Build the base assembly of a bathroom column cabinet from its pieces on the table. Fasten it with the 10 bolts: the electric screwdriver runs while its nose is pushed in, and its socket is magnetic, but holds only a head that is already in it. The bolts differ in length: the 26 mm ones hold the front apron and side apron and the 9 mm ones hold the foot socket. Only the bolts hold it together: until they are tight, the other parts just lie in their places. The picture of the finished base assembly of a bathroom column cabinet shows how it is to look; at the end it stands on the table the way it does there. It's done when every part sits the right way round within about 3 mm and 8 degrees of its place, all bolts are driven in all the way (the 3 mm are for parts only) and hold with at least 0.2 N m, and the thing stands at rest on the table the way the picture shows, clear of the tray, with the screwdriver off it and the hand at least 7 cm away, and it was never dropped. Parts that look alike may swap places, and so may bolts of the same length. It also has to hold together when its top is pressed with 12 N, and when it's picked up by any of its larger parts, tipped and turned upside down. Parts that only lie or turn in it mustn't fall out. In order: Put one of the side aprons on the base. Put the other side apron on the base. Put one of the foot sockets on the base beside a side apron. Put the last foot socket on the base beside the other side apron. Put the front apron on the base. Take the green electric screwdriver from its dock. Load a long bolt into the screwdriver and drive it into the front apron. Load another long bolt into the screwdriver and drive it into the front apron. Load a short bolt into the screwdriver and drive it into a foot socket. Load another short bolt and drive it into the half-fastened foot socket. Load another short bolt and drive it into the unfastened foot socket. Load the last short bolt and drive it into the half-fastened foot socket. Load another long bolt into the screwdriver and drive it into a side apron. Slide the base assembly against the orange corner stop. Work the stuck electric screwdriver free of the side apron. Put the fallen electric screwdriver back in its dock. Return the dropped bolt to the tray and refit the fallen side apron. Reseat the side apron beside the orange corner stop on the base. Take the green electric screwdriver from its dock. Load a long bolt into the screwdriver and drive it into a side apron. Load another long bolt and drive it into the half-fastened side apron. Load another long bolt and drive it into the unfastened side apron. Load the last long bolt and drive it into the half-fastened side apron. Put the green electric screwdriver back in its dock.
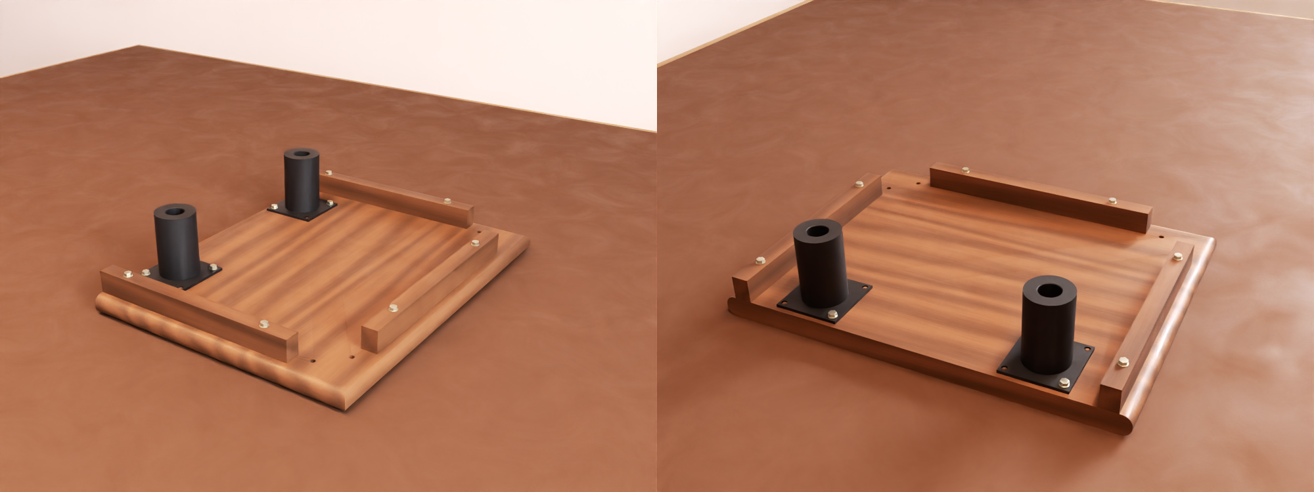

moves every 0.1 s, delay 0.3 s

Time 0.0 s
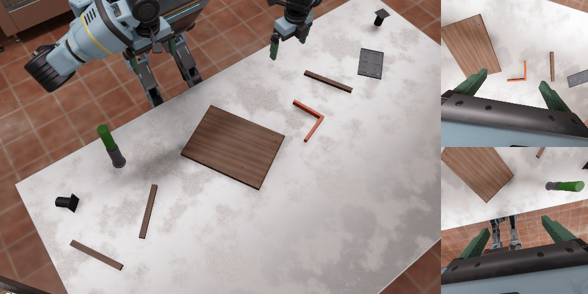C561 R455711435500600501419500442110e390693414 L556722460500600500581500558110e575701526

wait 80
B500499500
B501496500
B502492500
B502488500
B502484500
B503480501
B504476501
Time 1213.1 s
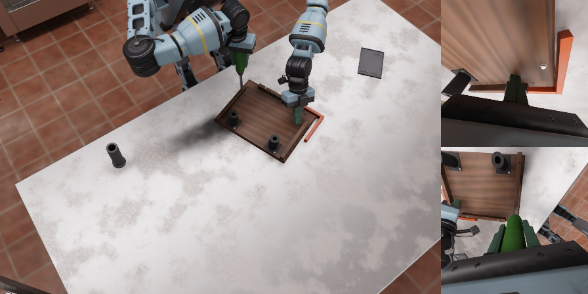C561 R520756474512599496406513531034e445713443 L575795438509588453593509536000e587717532

hold
hold
hold
hold
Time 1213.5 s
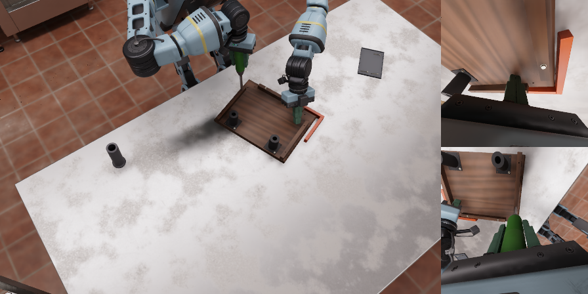C561 R520756474512599496406513531034e445713443 L575795438509588453593509536000e587717532

hold
R501500498498500494500
R502500498498500495500
R502499498498500496500
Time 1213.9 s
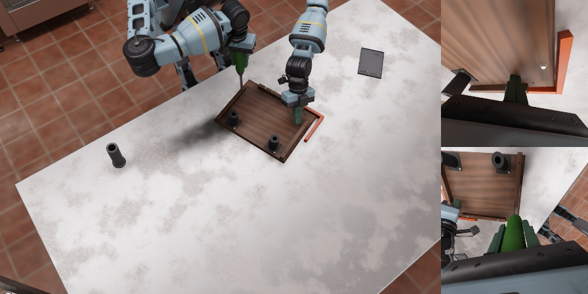C561 R520756474512599496406513531034e445713443 L575795438509588453593509536000e587717532

R503499497
R505499497499500497500
R506499497499500497500
R506500496499500497500
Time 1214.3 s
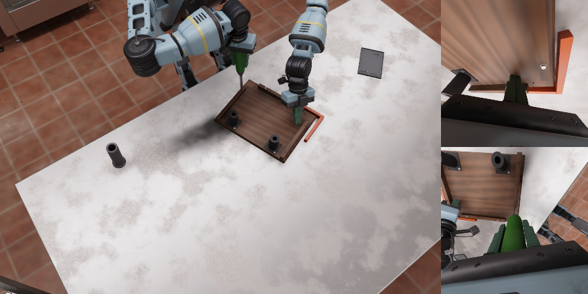C561 R521756474511599497406511531033e446713443 L575795438509588453593509536000e587717532

R506500496499500498500
R507500496499500498500
R507500496499500498500
hold
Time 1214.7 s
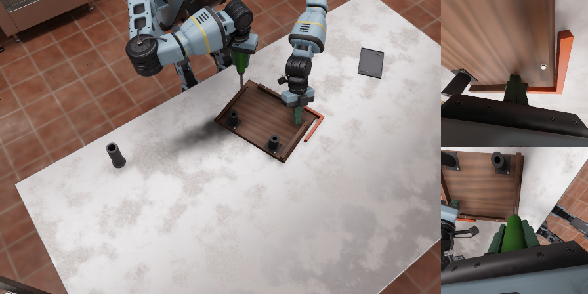C561 R521756474508600498405509531033e448713443 L575795438510588453593509536000e587717532

R505500496499500497500
hold
hold
hold
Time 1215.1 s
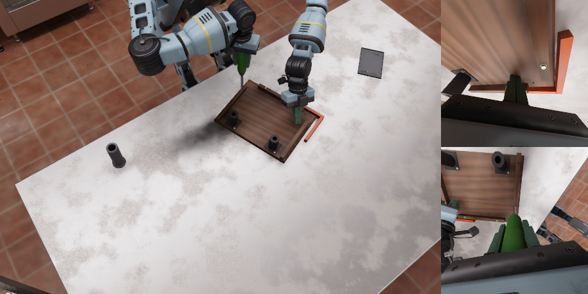C561 R522756474506600498405507531033e450712443 L575795438510588453593509536000e587717532

hold
hold
R505501496499500496521
L502520499
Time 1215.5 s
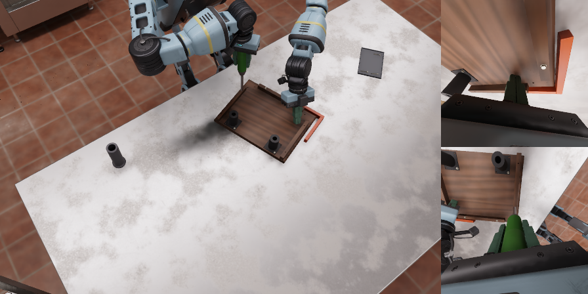C561 R522756474506600498405506531033e450712443 L575795438510588453593509536000e587717532

R504501497499500497500 L502516500
R500499497 L502513500
R499495498500502499500 L502508500
R499490499500503500500 L502504499
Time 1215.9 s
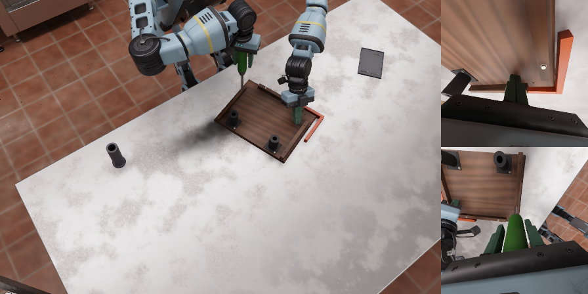C561 R523756473508600497405509531054e449712443 L575795438509588453593509536000e587717532

R500486500500504500500 L501498499
R500487500e500489501 L501490499
R500491500500502500500 L501481498
R500495500 L500476499
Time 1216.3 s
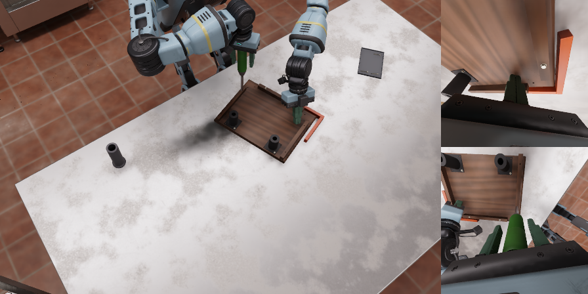C561 R523752473509600497406510534054e449710443 L575795438509589454593509536000e587717532

L499475500
L500482500
hold
hold
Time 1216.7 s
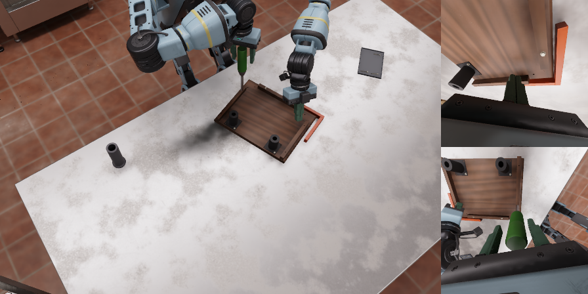C561 R523748473509600496407510536054e449708444 L575786438509588454593509536000e589711533

hold
hold
hold
hold
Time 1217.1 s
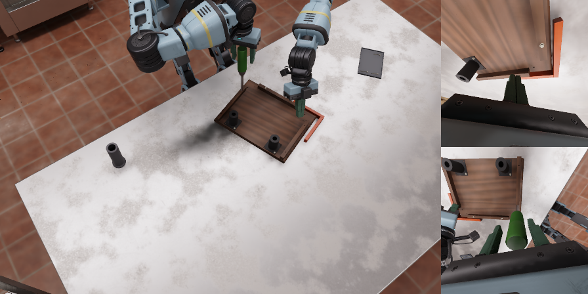C561 R523748473509600496407510536054e449708444 L575783438509588454593509536000e589710533

hold
hold
hold
hold
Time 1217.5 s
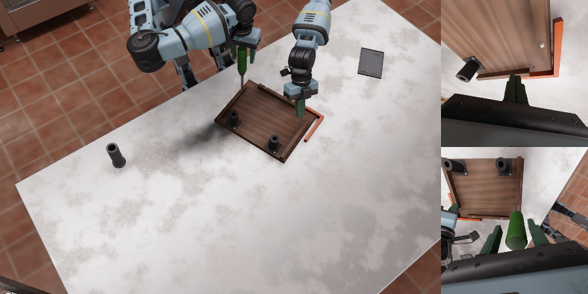C561 R523748473509600496407510536054e449708444 L575783438509588454593509536000e589710533

hold
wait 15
L499500500500500500509
L497497502500499503500
L494493506499498508521
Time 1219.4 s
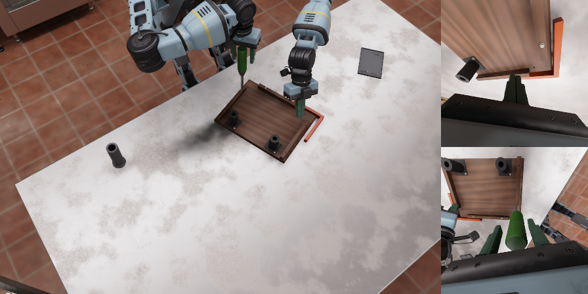C561 R523749473509600496407510536054e449708444 L575783438509588454593509536000e589710533

L487488511498497517500
R500500501 L478482516497495526529
L473478520497494531500
L470476522497494533518
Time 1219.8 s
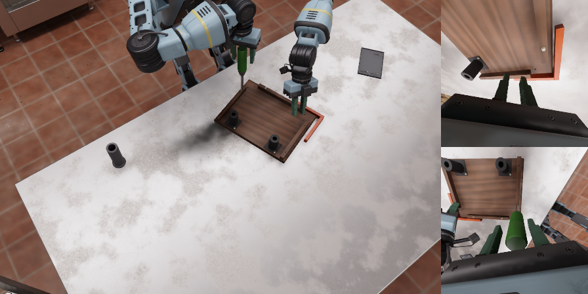C561 R523749473509600496407510536054e449708444 L572780440498588453590522538028e593710537

L471476522497493534500e526513530
L473477522498492534500
L475479523499491534500
L477481524501489533500
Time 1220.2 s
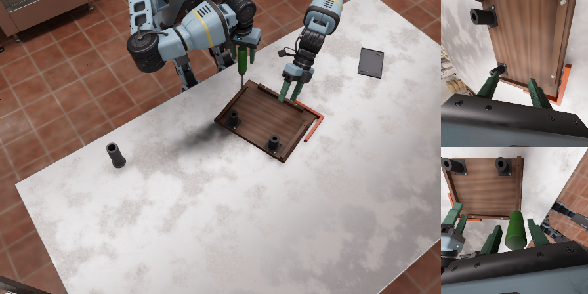C561 R523749473509600496407510536054e449708444 L559770449463576446564563544060e606714550

L478483523503488533500
L478485522503488533500
L479488521504488532500
L480489521505487532500
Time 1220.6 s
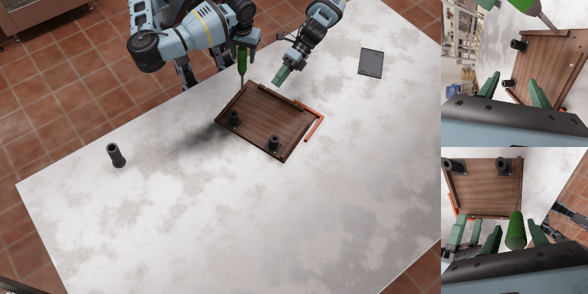C561 R523749473509600496407510536054e449708444 L549761460440551438518584552060e613722563

L482491521506487532500
L484494522507486531500
L484495523508486530500e504496508
L484495523508485530500
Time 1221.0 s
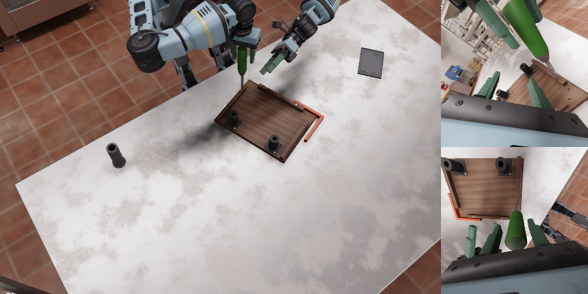C561 R523749473509600496407510536054e449708444 L540756469435525428467576556060e616729572

L486498522509484529500
L488498520510485528500
L488500517510486526500
L489500515508487523500
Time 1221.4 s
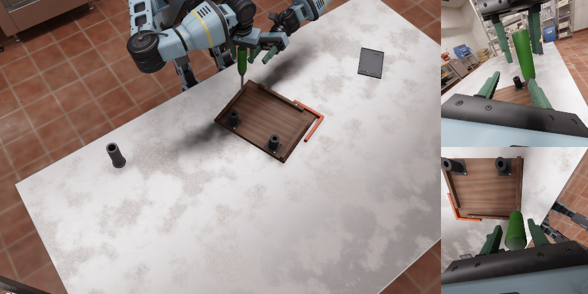C561 R523749473509600496407510536054e449708444 L533754479446507416426544551060e617729575

L492500511505491517500
L495500507503494510500
L498499504502497505500
hold
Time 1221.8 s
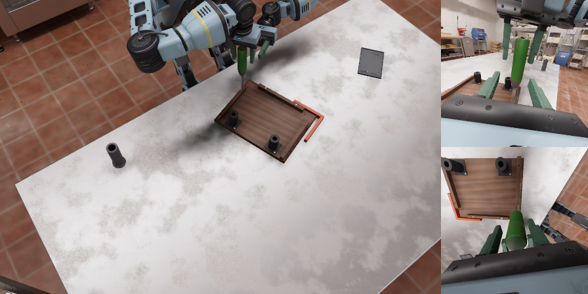C561 R523749473509600496407510536054e449708444 L528754486461502408408509539060e615739575

hold
hold
hold
hold
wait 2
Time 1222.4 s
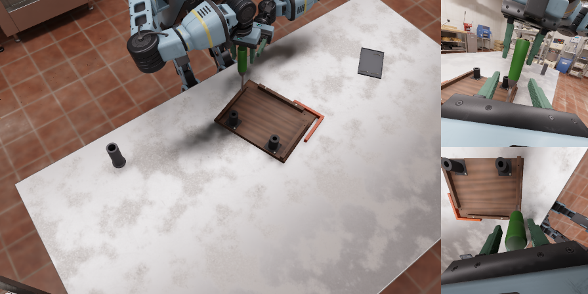C561 R523749473509600496407510536054e449708444 L528754487464502407407504536060e614740574

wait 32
L500500499500500500503
R499500500 L498500496
R498500501 L495500492500500500494
L493500488
R499500500 L493499484500500500494
L492499482
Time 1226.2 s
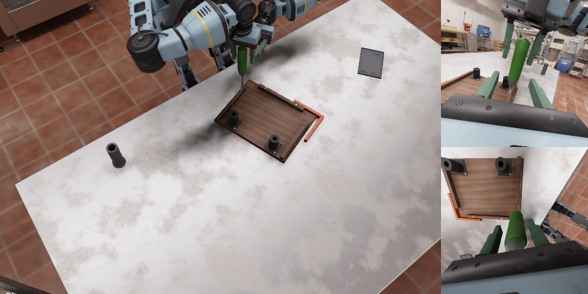C561 R522749473509600496407510536054e449708444 L527754485464502407407504536063e614741572

L491500483
L491500483
L492499482
L493500482
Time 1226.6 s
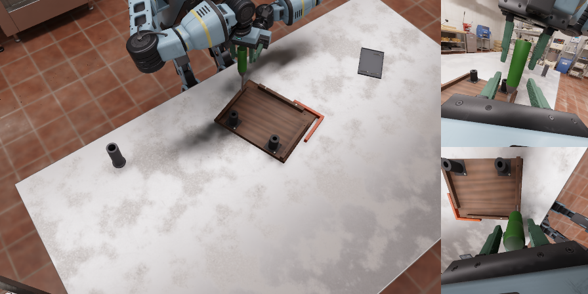C561 R522749473509600496407510536054e448708444 L524754478464502407407504537055e610741565

L493502483500500500503
L494502487
L497500492500500500494
L499500496
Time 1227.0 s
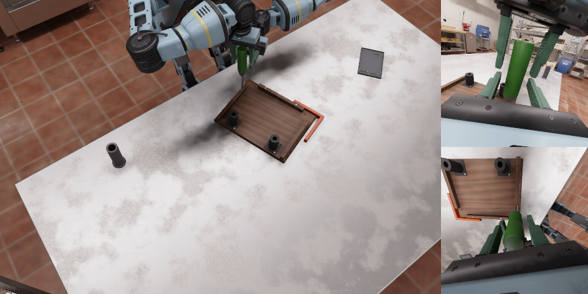C561 R522749473509600496407510536054e448708444 L520754470464502407407504536055e606741558

hold
L500500500
R500500500501500500460 L500500500500500500460
R500500500500500500460 L500500500500500500460
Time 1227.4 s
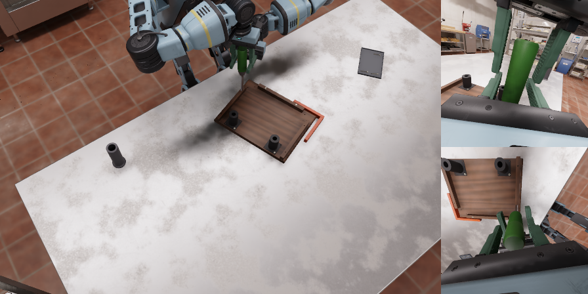C561 R522749473509600496407510536054e448708444 L519754467463502407407504537052e605742556

R500501500500500500460 L500500500500500500463
R500500500500500500464
hold
hold
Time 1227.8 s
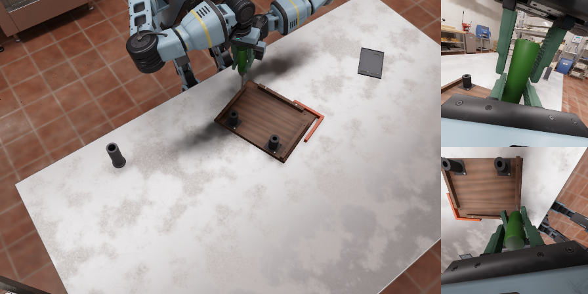C561 R522749473509600497407509536035e448708443 L519754467464502407407504536034e605742556

hold
hold
hold
hold
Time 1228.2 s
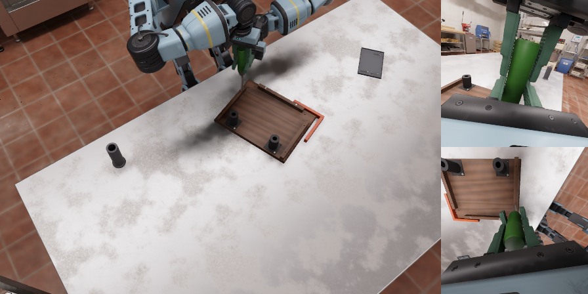C561 R522749473507600498407507536034e449708444 L519754467463502407407505537034e605741556

hold
R502500499
hold
hold
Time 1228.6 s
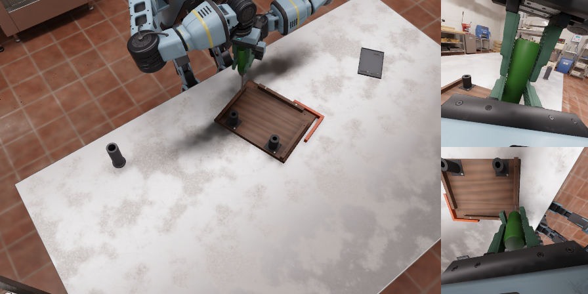C561 R522749474506600498407507536033e449708444 L519754467463502407407505537034e605741556

hold
hold
hold
hold
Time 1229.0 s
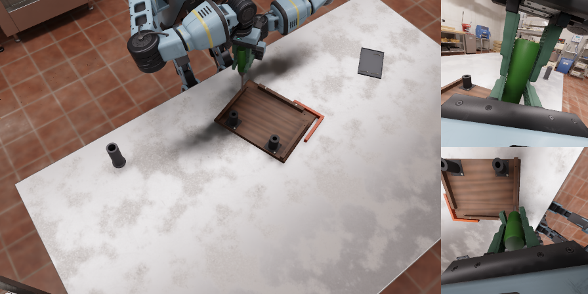C561 R522749473506600498407506536033e449708444 L519754467463502407407505537033e605741556

hold
hold
hold
L500500500
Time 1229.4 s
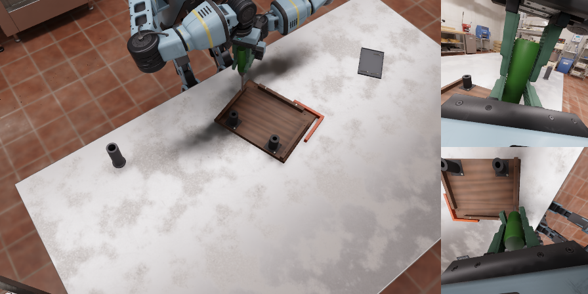C561 R522749473506600498407506536033e449708444 L519754467463502407407505537033e605741556

R502500499 L501500500
R504500498 L502500500
R505500498 L503500499
R505500498 L504500499
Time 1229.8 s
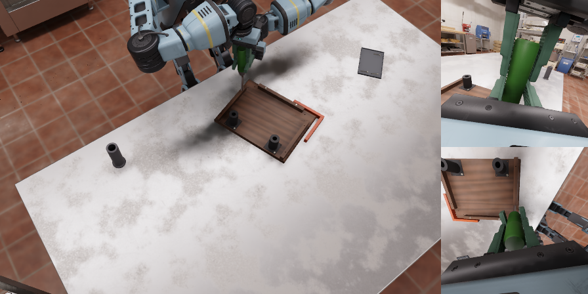C561 R522749473506600498407506536033e449708444 L519754467463502407407505537033e605741556

R506500498 L504500499
R507500498 L505500498e501497501
R507500497 L505500498
R506500497 L505500498
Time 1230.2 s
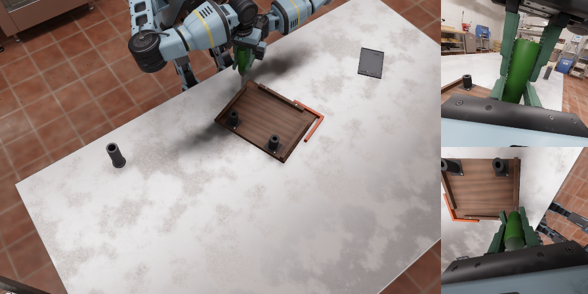C561 R522749473505600498407505536033e450708444 L520754467463502407407504537033e606741557

R505500497 L505500498
R506500496 L505499498
hold
L503499498
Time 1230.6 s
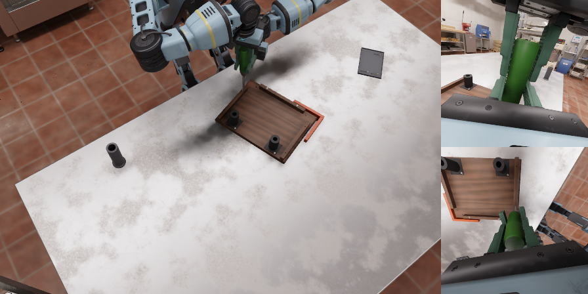C561 R524749473505600499407505536033e452708444 L521754466463502407407504537033e606740557

hold
hold
hold
hold
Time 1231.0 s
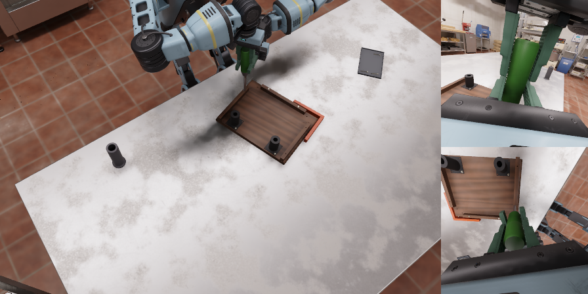C561 R525749473505600499407505536033e452708444 L522754466463502407407504537033e606740558

hold
hold
hold
hold
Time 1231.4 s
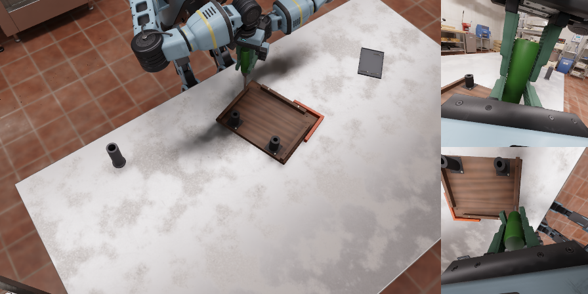C561 R525749473505600499407505536033e452708444 L522754466463502407407504537033e606740558

hold
hold
hold
hold
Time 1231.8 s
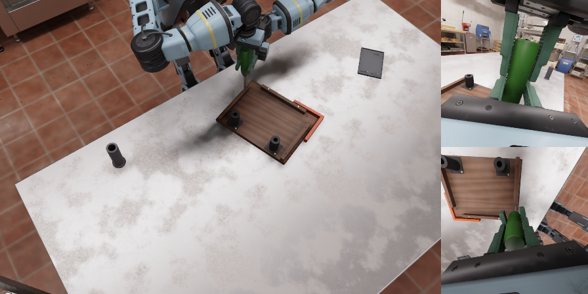C561 R524749473505600499407505536033e452708444 L522754466463502407407505537033e606740558

hold
hold
hold
hold
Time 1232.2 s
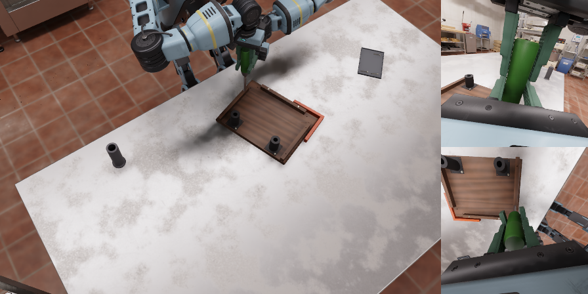C561 R525749473505600499407505536033e452708444 L522754466463502407407504537033e606740558

hold
hold
hold
hold
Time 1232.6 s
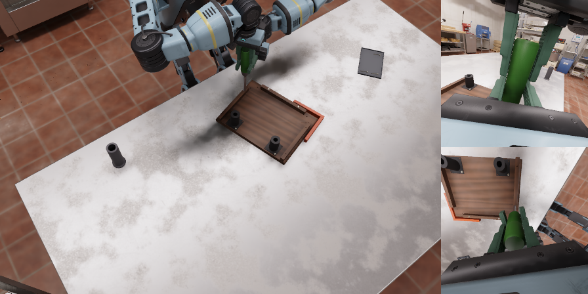C561 R525749473505600499407505536033e452708444 L522754466463502407407505537033e606740558

hold
hold
hold
hold
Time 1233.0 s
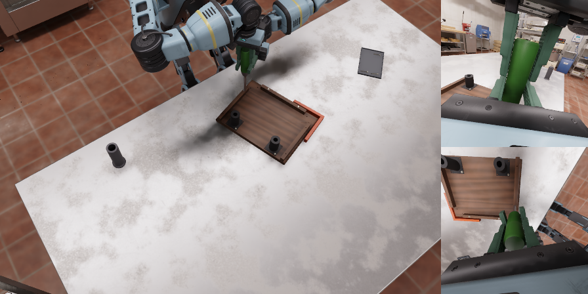C561 R524749473505600499407505536033e452708444 L522754466463502407407505537033e606740558

hold
hold
hold
hold
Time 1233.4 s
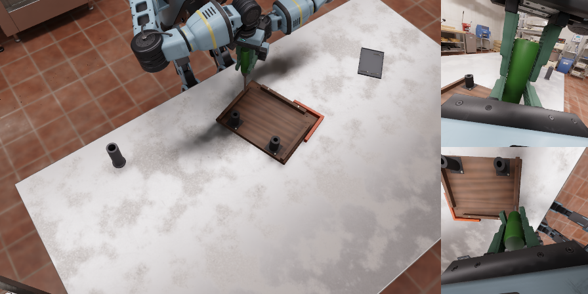C561 R525749473505600499407505536033e452708444 L522754466463502407407505537033e606740558

hold
hold
hold
hold
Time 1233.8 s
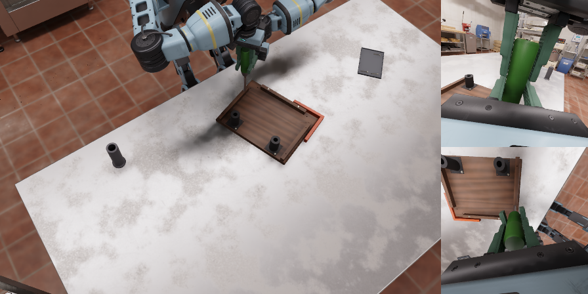C561 R525749473505600499407505536033e452708444 L522754466463502407407505537033e606740558

hold
hold
hold
hold
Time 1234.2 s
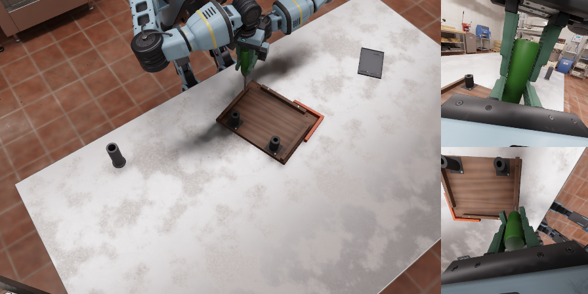C561 R525749473505600499407505536033e452708444 L522754466463502407407505537033e606740558

hold
hold
hold
hold
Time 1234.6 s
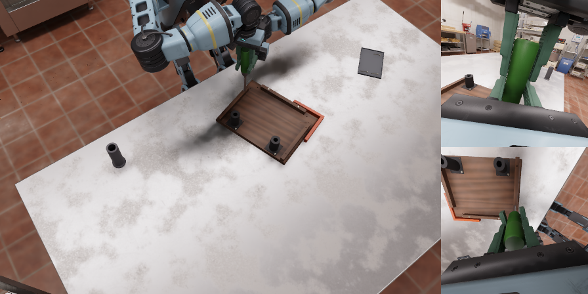C561 R524749473505600499407505536033e452708444 L522754466463502407407505537033e606740558

hold
hold
hold
hold
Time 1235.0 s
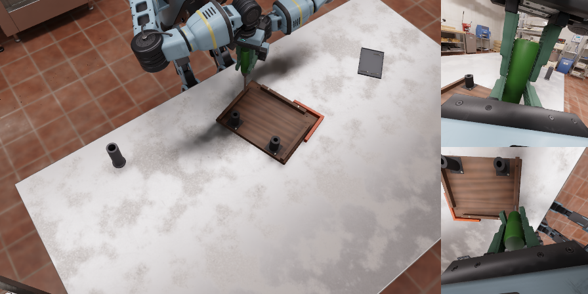C561 R525749473505600499407505536033e452708444 L522754466463502407407504537033e606740558

L502499499
R503501498498500496500
R504501498498500497500 L503499498
L503499498500500501500
